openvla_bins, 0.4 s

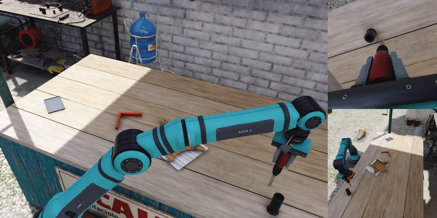R 418 186 947, -6 78 63, -88 -34 34, 34. Base. Camera 1732, 2 -79 -61

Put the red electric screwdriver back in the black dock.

143 138 115 125 130 125 56 128 128 128
